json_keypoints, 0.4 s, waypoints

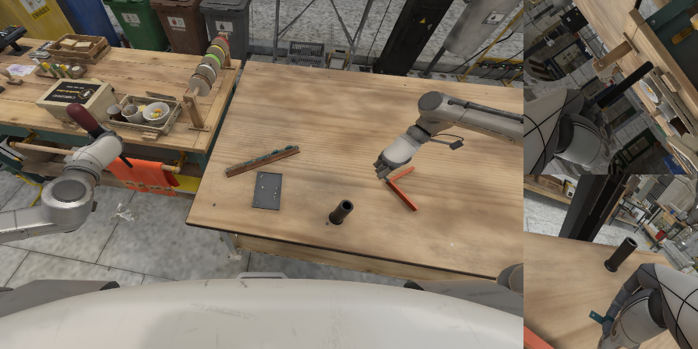R 501 -412 72, 0 0 -100, -53 85 0, 0, tips 18 40 122, 19 60 124, 7 48 70, -11 46 62. L 519 455 253, 71 70 -8, -70 71 10, 0, tips 24 -69 112, 22 -45 68, 6 -43 69, -11 -41 63. Base. Head 0 58. Camera 123 2 682, 53 0 -85, 0 -100 0
{"right": {"points": [500.8, -412.3, 192.0, 505.9, -420.6, 71.9, 495.2, -403.7, 72.0], "thumb": [18.0, 40.3, 122.5], "index": [19.1, 59.8, 124.3], "middle": [7.1, 48.0, 69.9], "ring": [-10.8, 45.6, 61.9]}, "left": {"points": [434.4, 370.6, 263.0, 512.1, 462.2, 254.5, 526.1, 448.0, 252.5], "thumb": [23.6, -69.0, 112.1], "index": [22.3, -45.1, 68.5], "middle": [5.7, -43.4, 68.8], "ring": [-10.9, -40.5, 63.2]}, "base": [0.0, 0.0, 0.000], "head": [0.000, 1.013]}

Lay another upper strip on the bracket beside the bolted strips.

{"right": {"points": [501.1, -412.8, 191.7, 506.1, -420.8, 71.7, 495.4, -403.9, 71.8], "thumb": [16.0, 46.4, 120.5], "index": [20.1, 53.9, 121.3], "middle": [7.1, 47.9, 70.1], "ring": [-10.8, 44.9, 62.5]}, "left": {"points": [434.8, 370.3, 264.0, 512.3, 462.0, 254.7, 526.3, 447.8, 252.8], "thumb": [24.4, -70.9, 110.8], "index": [22.1, -44.2, 67.6], "middle": [6.5, -47.4, 67.9], "ring": [-9.9, -42.5, 61.2]}, "base": [7.3, 41.0, 0.000]}
